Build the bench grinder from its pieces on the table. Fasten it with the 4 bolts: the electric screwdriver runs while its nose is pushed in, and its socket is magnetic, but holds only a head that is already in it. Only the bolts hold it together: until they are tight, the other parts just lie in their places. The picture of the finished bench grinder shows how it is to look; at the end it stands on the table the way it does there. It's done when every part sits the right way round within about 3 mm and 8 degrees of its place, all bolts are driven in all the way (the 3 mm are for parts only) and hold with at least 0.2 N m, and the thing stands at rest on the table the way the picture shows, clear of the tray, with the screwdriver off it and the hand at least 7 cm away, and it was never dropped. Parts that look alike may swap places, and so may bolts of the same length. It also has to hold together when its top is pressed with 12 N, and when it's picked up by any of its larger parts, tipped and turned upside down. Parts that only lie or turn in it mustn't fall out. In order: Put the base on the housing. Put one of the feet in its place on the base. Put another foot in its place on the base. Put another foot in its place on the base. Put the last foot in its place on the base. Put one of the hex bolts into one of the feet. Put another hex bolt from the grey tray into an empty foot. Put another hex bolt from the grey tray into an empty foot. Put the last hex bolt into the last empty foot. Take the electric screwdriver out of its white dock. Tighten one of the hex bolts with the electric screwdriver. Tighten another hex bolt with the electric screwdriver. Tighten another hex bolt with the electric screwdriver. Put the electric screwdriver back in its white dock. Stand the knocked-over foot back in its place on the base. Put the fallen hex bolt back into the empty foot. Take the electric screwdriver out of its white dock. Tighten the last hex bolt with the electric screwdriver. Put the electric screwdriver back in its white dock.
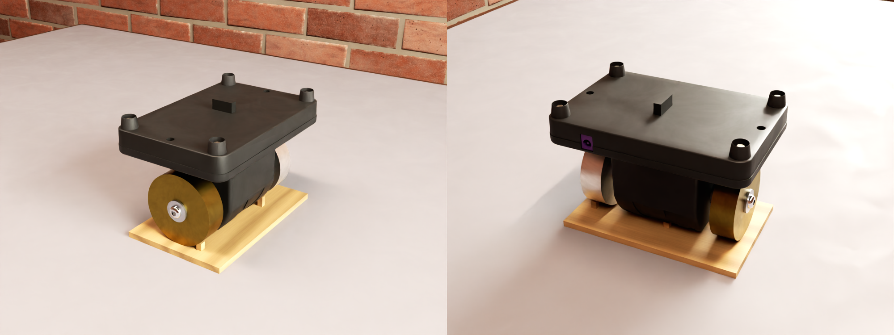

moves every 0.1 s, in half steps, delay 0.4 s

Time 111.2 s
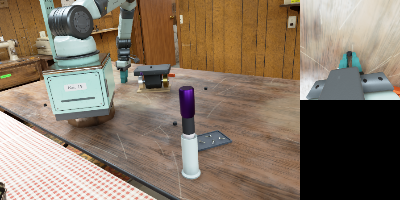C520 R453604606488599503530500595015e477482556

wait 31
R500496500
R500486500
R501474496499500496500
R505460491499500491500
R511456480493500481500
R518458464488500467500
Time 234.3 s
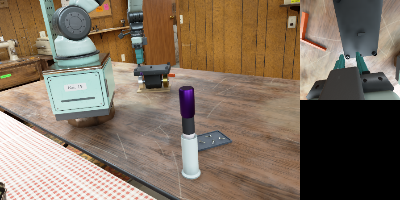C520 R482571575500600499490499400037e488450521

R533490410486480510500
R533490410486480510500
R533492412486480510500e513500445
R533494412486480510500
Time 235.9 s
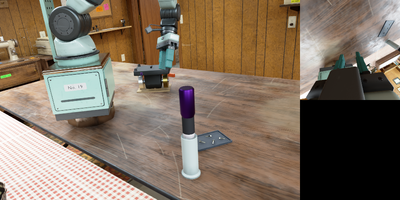C520 R511564500481588458552473419037e500449476

R530514413490484518500
R530520415490484518500e516534469
R528524414491484516500
R530530413491484516500
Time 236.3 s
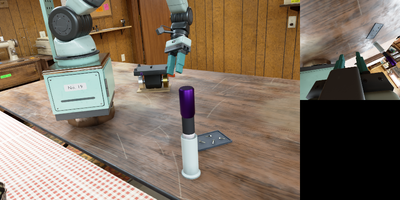C520 R519565478476581447567475431037e502453468

R532536414491486516500
R531542416492488518500e524558472
R530546419492488518500
R529548423493486517500
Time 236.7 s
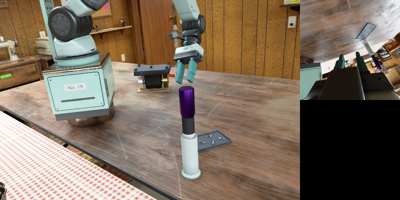C520 R526569459473574439578480441037e506460461

R531546424493486517500
R531548424493488517500
R527548429493488517500e516568484
R518546443494490511500
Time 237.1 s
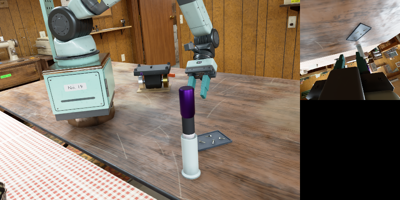C520 R533577440469566432586488450037e511472456

R510542457498494508500
R502532473
R498522487500498500500
R499510496
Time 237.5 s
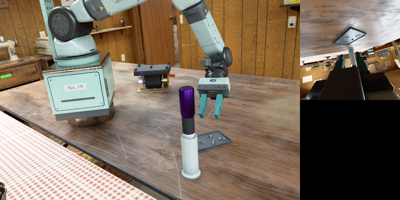C520 R539588424467558425591497458037e515486452

hold
hold
hold
hold
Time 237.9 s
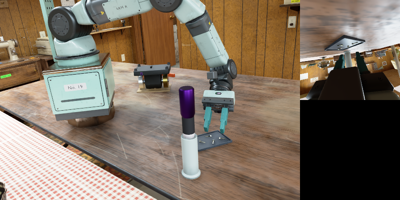C520 R540595417467556424592500461037e516494451

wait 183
R498500499500500500475
R498502499
hold
R499504497
R497508495
R497512495500498500500
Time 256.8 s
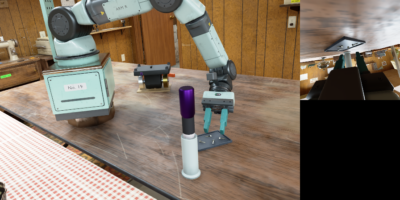C520 R540595417468556424592500461037e516494451

R499512497
R499512497
R499512497
R499512497
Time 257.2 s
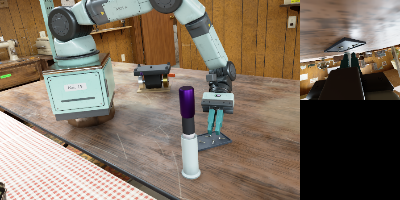C520 R540596417468556424592500461012e516495450

R501510498
R500508500
R500504500
R500502500
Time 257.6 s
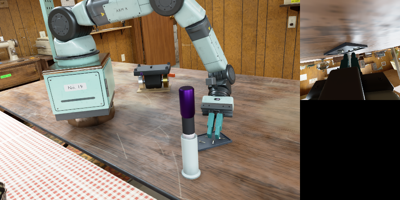C520 R539599416468556423592500462012e516497450

hold
hold
hold
hold
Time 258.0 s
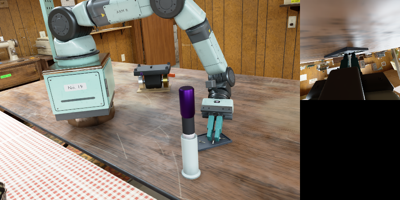C520 R539601416468556423592500462012e517498450

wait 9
R501500498
hold
R501502498
hold
hold
hold
hold
hold
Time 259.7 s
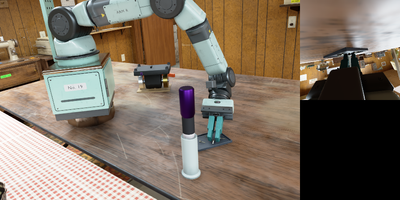C520 R539601415468556423592500462012e517498450

hold
hold
hold
hold
hold
hold
R500500500500498500489
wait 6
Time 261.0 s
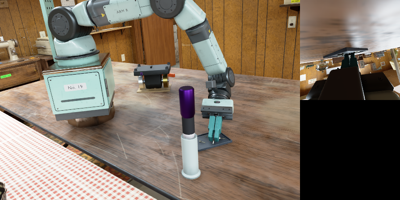C520 R539601415469556423593500463007e517498451

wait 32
R501492504
R501482509e497486497
R503464516503500499500
R500452525504500499500
R497444543511500499500
R491438560517498499500
R487436565521498499500e470420495
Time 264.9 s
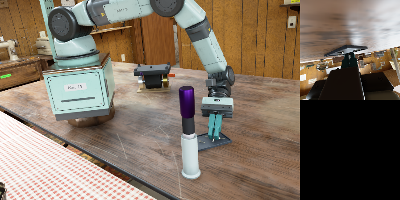C520 R539599416469556423593500463006e516497450

R487434567524498497500
R486434569524498497500
R485434573524498497500
R486442577526498498500
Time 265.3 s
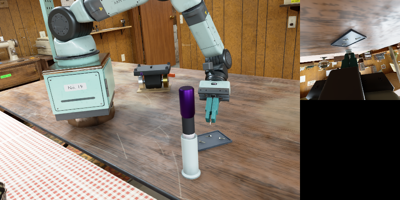C520 R539589423470561426593501463006e514483451

R486452577526498498500e465448497
R484460583527496496500
R483468585528496497500
R482476589528496497500e476470496
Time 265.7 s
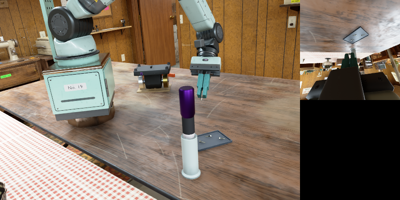C520 R536574438473573437594505466006e506466451

R480486594531496495500
R482490595531496495500
R484494594529496495500
R484496594530496493500e491492495
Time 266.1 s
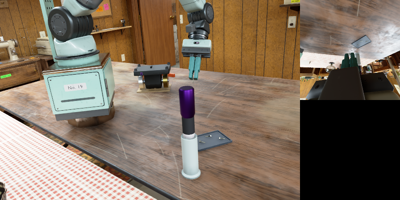C520 R532564458478586454595509471006e498455452

R483498591532494493500
R483502591532494493500
R484504594530494493500
R484506596530494493500e507508498
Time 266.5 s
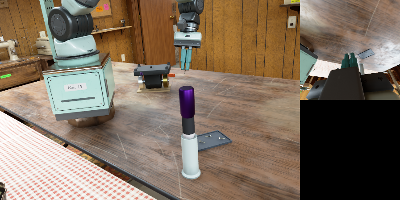C520 R528561476482594470596511476006e495451452

R483506598530494491500
R482506595530496491500
R481506593530496491500
R483504591530494491500e515512511
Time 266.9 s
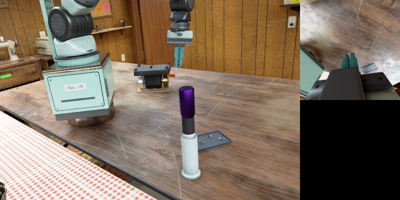C520 R524561496487599491598511483006e494450452

R483504593530494491500
R483504593528494490500
R482506589528494490500
R487514573524496491500e514498549
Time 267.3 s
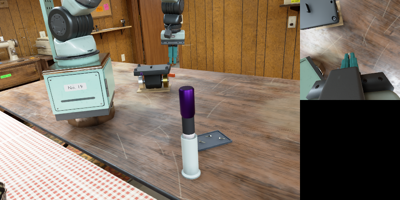C520 R520562519495599516599507489006e496452454

R490524551517498493500
R496524526509498497500
R499520508
R500514500
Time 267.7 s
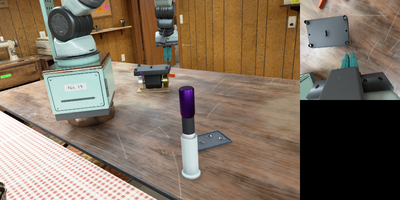C520 R515563539500593536600502495006e500453461

hold
hold
hold
hold
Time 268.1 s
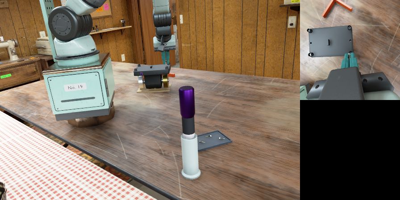C520 R514568547502590544600499497006e502453469

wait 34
R502502501
R502506501
R500510500
R500510500
R502508501
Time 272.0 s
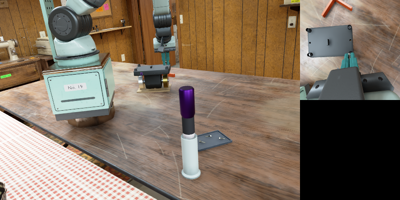C520 R514569547502590544600499497006e502453470

R502508501
R500508500
R500506500
R502504501
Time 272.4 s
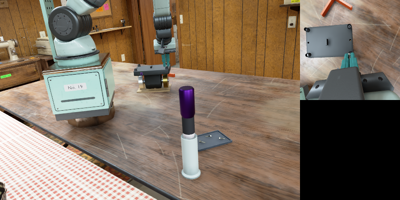C520 R514571547502590544600499497006e503453472

R502504501
hold
hold
hold
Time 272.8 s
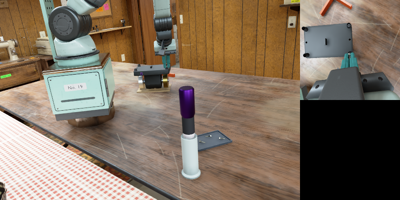C520 R514572547502590544600499497006e503453474

R499502502
hold
hold
R498502499
hold
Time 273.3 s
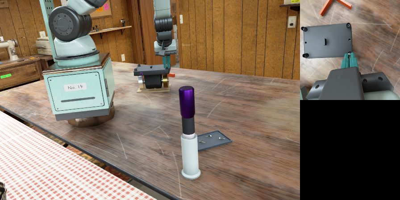C520 R515573547502590544600499497006e503453475

hold
hold
R502500501
hold
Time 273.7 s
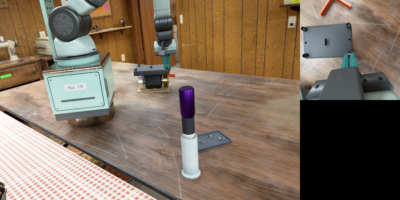C520 R514573547502590544600499497006e503453475

R503500499
hold
R500500500
R497500501
